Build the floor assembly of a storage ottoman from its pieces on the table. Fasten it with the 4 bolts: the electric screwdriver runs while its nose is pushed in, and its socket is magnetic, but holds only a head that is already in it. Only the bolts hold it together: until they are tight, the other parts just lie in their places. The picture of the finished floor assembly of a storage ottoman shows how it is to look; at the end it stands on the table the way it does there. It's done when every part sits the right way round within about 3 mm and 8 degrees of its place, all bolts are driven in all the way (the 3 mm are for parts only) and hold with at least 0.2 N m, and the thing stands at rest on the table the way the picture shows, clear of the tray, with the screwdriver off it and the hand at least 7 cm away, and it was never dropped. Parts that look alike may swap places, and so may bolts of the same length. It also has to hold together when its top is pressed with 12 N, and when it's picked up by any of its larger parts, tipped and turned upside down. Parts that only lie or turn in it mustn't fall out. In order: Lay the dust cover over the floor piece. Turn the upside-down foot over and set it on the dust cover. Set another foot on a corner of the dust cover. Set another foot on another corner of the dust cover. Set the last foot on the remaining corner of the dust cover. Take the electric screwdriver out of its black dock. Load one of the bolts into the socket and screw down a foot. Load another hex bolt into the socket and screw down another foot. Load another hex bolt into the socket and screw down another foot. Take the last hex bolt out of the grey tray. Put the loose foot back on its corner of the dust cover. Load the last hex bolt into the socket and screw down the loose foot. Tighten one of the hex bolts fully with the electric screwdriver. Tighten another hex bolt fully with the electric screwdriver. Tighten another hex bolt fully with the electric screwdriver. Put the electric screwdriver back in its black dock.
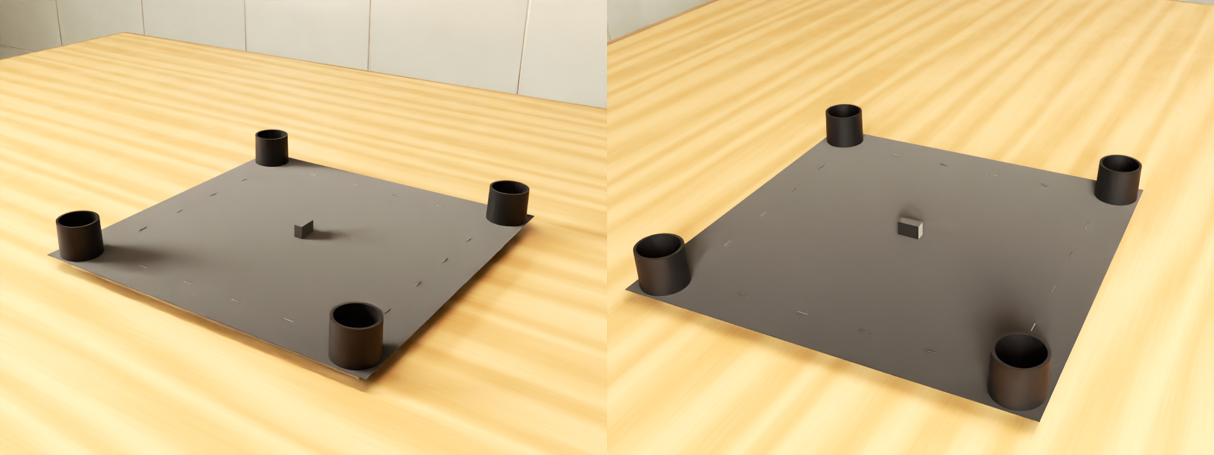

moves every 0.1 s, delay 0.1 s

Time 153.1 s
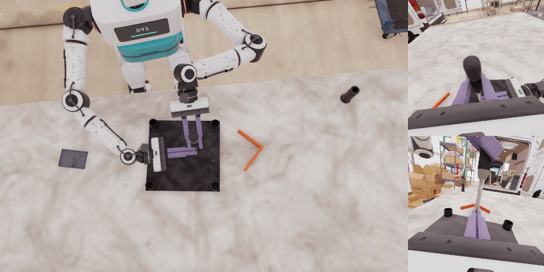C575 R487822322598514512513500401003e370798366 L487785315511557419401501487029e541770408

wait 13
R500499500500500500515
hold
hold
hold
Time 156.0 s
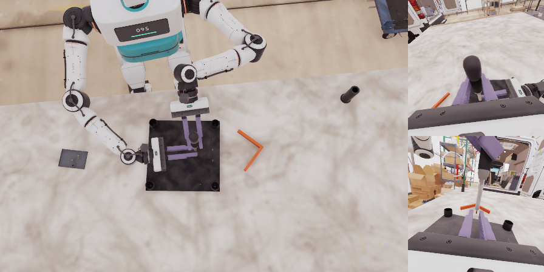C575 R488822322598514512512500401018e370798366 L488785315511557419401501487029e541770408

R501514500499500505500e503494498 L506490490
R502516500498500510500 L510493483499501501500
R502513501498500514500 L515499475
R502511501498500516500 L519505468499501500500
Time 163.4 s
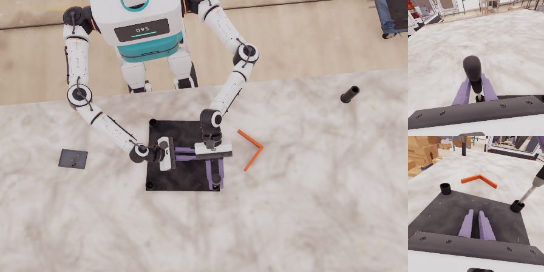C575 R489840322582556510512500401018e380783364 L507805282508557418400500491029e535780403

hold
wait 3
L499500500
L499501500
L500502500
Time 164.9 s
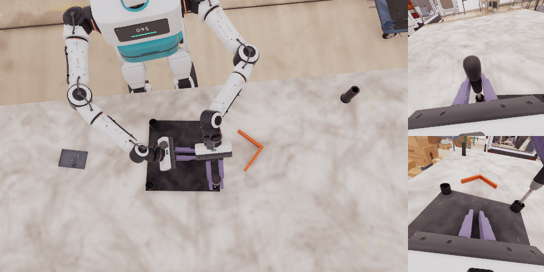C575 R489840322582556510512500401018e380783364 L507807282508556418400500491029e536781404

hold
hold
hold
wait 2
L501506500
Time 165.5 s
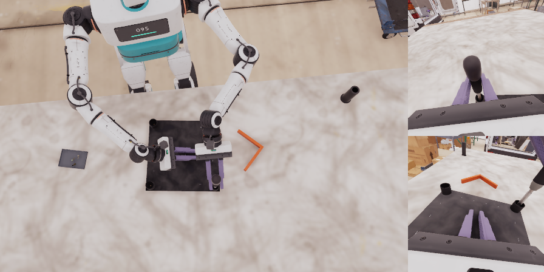C575 R489840322582556510512500401018e380783364 L507808282508556418400500491029e536782404

L501507500
hold
L500508500
hold
hold
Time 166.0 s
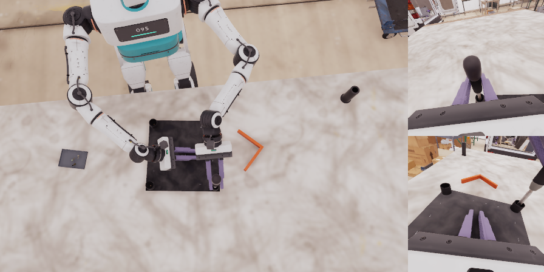C575 R489840322582556510512500401018e380783364 L507808282508556417400500491029e536782404

hold
L501508499
hold
L500508500
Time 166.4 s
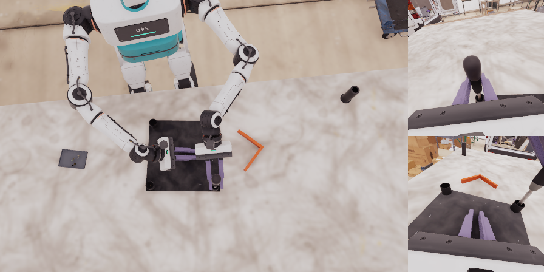C575 R489840322582556510512500401018e380783364 L507808282508556418400500491029e536782404

L500508500
hold
hold
hold
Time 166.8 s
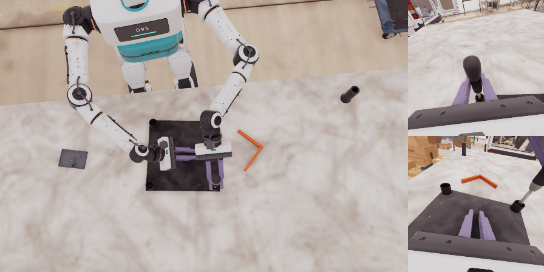C575 R489840322582556510512500401018e380783364 L507808282508556417400500491029e536782404

L501508500
hold
hold
L500508499
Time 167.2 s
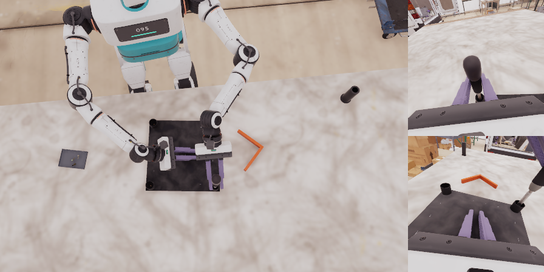C575 R489840322582556510512500401018e380783364 L507808282508556417400500491029e536782404

hold
L500508500
hold
hold
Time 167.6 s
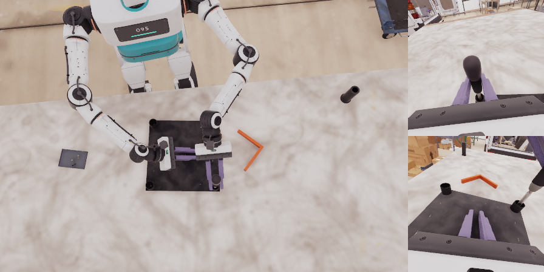C575 R489840322582556510512500401018e380783364 L507809282508556417400500491029e536782404

hold
hold
hold
hold
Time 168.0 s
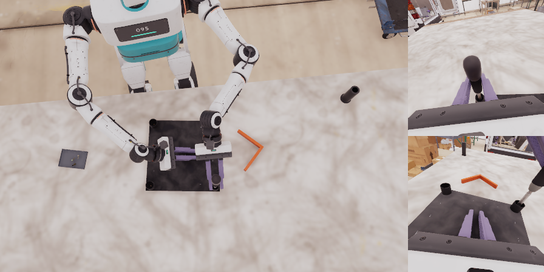C575 R489840322582556510512500401018e380783364 L507809282508556417400500491029e536782404

L501508500
hold
hold
hold
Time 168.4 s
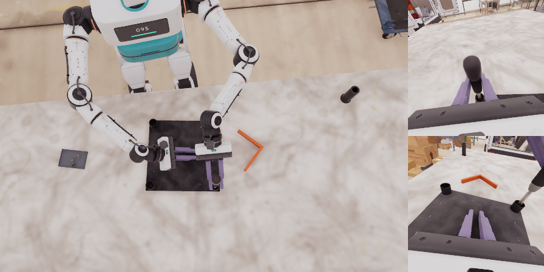C575 R489840322582556510512500401018e380783364 L507809282508556417400500491029e536782404

hold
hold
hold
hold
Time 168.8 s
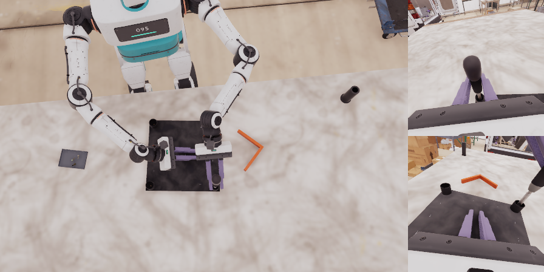C575 R489840322582556510512500401018e380783364 L507809282508556417400500491029e536782404

hold
L500508499
hold
hold
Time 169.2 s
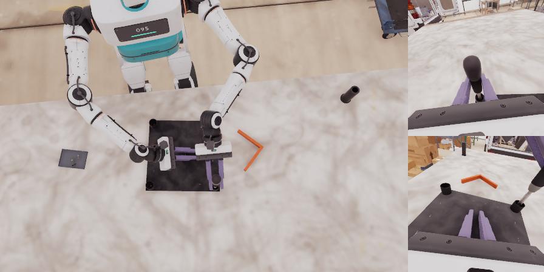C575 R489840322582556510512500401018e380783364 L507809282508556418400500491029e536782404

hold
hold
L501507500
hold
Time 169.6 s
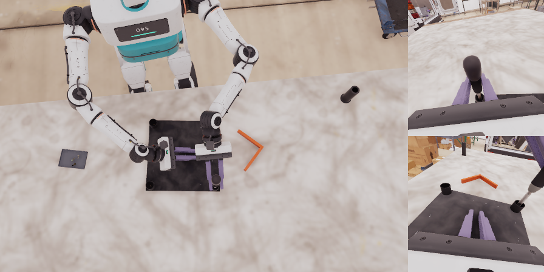C575 R489840322582556510512500401018e380783364 L507809282508556418400500491029e536782404

hold
L500508500
hold
hold
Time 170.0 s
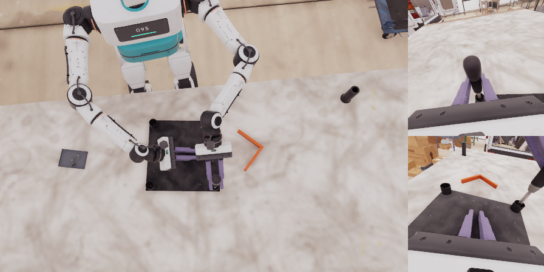C575 R489840322582556510512500401018e380783364 L507809282508556417400500490029e536783404

R499506501
L500507500501501500500
hold
hold
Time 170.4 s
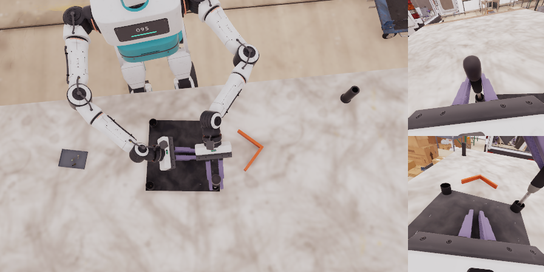C575 R489840322582556510512500401018e380783364 L507810282508556417400500491029e536783404

hold
hold
hold
hold
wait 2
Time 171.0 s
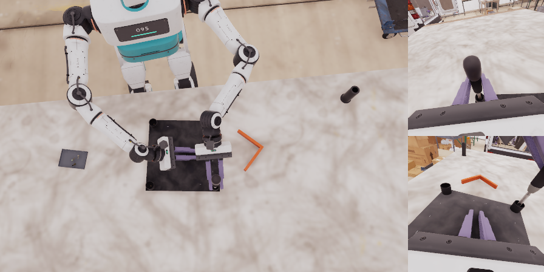C575 R489840322582556510512500401018e380783364 L507810282508556417400500491029e536783404

hold
hold
hold
hold
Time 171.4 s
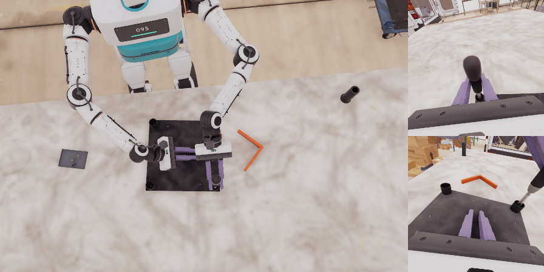C575 R489840322582556510512500401018e380783364 L507810282508556417400500491029e536783404

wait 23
L501506500
L501502500
L501496500
L500492500
R499505501 L500483500
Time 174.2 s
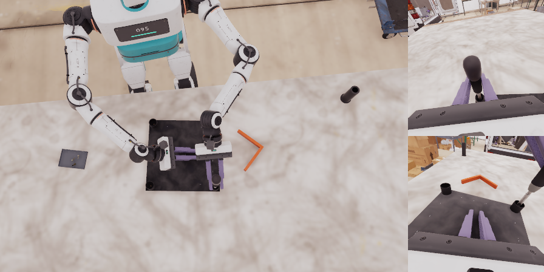C575 R489840322582556510512500401018e380783364 L507809282508556417400500491029e536782404

R499501502500499502500 L500471501
R497493501499499502500 L497467503
R493480500498498502500 L488465509
R484470500496496503503 L477464517
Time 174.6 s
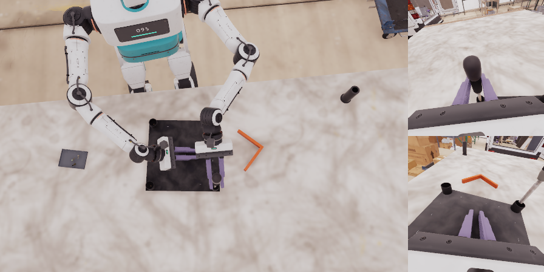C575 R488838322581558510513499401018e378779363 L506797283508557418400500491029e535775403

R471473500493493505500 L468472526500499500500
R461481500491491507500 L463483531
R456490500490489508500 L460490532
R455497500490489508494 L459491533
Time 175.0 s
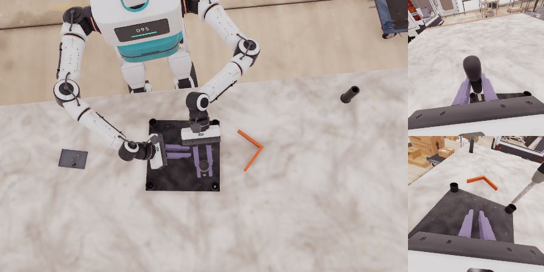C575 R474827322575565512524490404021e368769364 L492787295509557418400501490029e534770403

R455500499490489508500e478484504 L459493533501499500500
R454501499490488509493 L459493533
R454501499490488509500 L459493532e482494490
R454502498490489508500 L459493532500499500500
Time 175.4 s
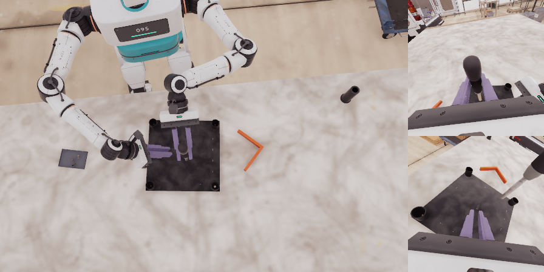C575 R457827321565575512540480410014e360764365 L476784307509557418401501489029e531767401

R454501498490489508500 L459492533
R454501499491488509500 L460492532501499500500
R454501499492487509500e484490507 L464493529
R454502498492487509503 L470494524
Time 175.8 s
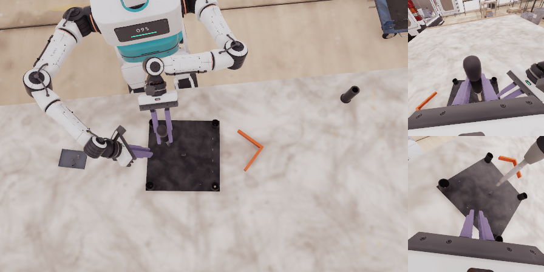C575 R436827321553584510557473422014e350760368 L459780322510557419401501488029e521763397

R454501498492487509500 L479496516
R453501499493487509500 L488498509e491492499
R453501499494487509500 L496499504
R454501499494487509494e486494509
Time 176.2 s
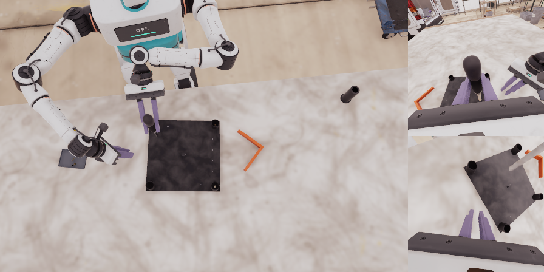C575 R416828320540591509575474439017e342757372 L449779329511558419401501487029e514759395

R454501498494487509500
R453500498495486509500
R454500498496486509500 L499499500
R454501498495486509500e488495508
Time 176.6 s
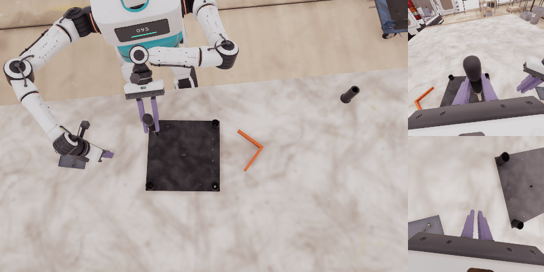C575 R395828319526596507588479458011e336755376 L449778329511558419401501488029e514759395

R454501499495486510500
R454502499495486510500
R454506498496486509500
R457511497496488508500
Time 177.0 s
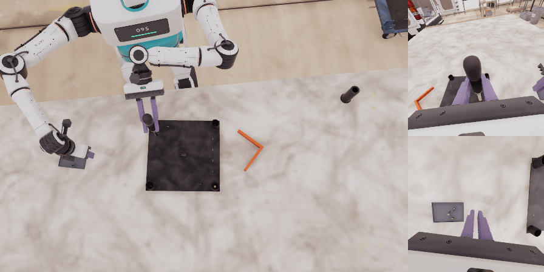C575 R373829318509599504598491482011e328755381 L449779329511558419401501488029e514759395

R466519498497490507500e487513506
R477523499498493505500
R489520499499497503500
R497512499
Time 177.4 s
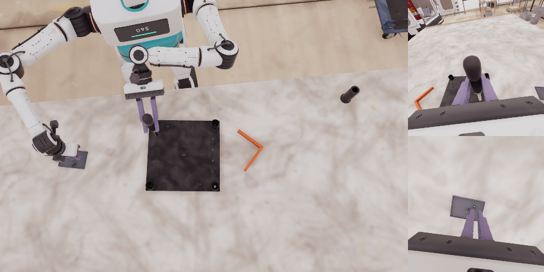C575 R359837318501600501600499495011e324760383 L449779329511558419401501488029e514759395

R500506500
hold
hold
hold
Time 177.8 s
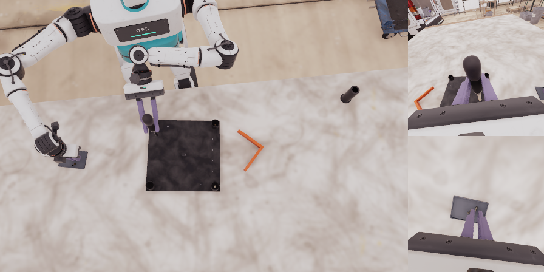C575 R359839318500600500600500495011e324760383 L449778329511558419401501488029e514759395

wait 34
R501501500500498500500
R501502500500496500500
R501504499499494500500
R501505500499494500500
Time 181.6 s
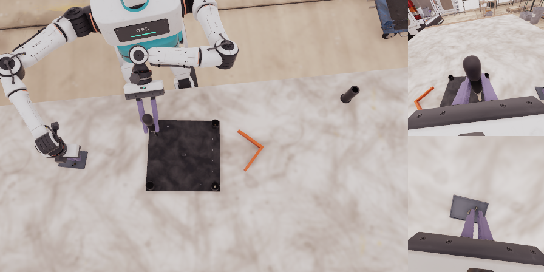C575 R360840317500600500600500501011e324760382 L449779329511558419401501488029e514759395

R501508500500495500500
R501510500500497500500
R500508500
R500505500
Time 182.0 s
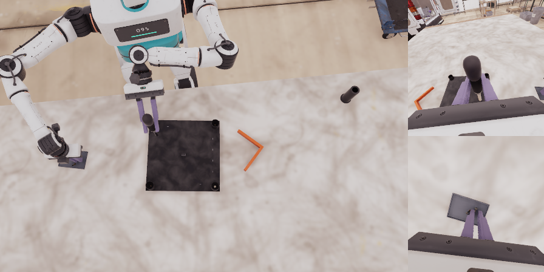C575 R360843317500600499600500506011e324762382 L449778329511558419401501488029e514758395

hold
hold
R501503501501500500489
hold
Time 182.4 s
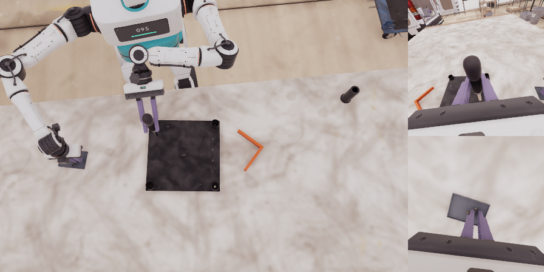C575 R360844317500600499600501506011e324762382 L449778329511558419401501488029e514759395

R500503500500500499500
hold
hold
R499505501
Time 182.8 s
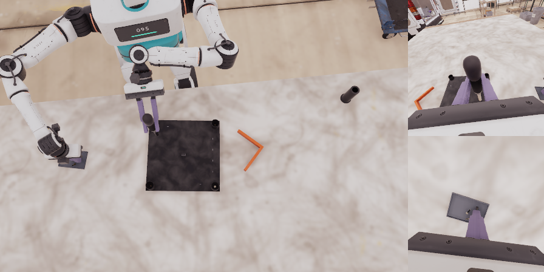C575 R360843317500600499600500506000e324762382 L449778329511558419401501488029e514759395

R500500500
hold
hold
hold
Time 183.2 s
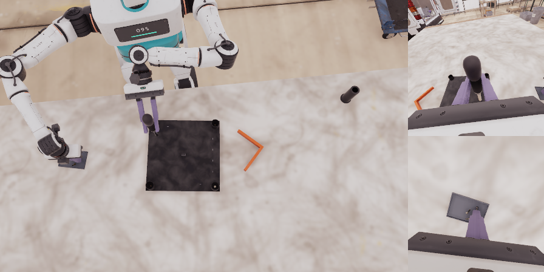C575 R360843317500600500600500506000e324762382 L449779329511558419401501488029e514759395

hold
hold
hold
hold
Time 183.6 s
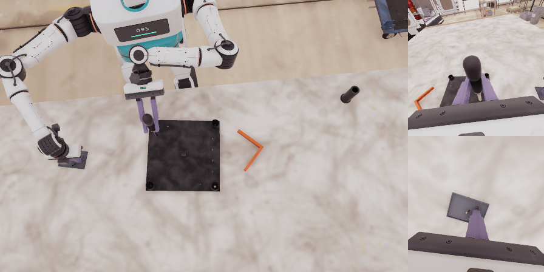C575 R360843317500600500600500506000e324762382 L449778329511558419401501488029e514758395

hold
hold
hold
hold
